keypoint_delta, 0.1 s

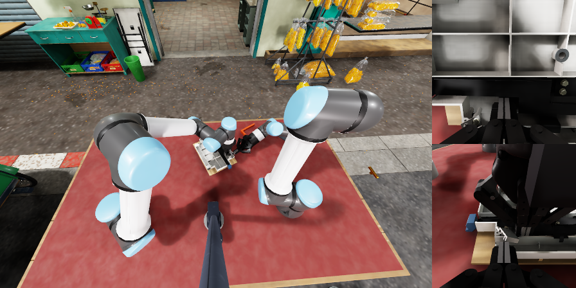R 134 796 481, -78 47 -42, -47 0 88, 0. L 67 812 480, 1 100 -1, -47 1 88, 0. Camera 852, 0 83 56, 100 0 0

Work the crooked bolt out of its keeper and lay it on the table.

R500502501 L500501500500499500500499500
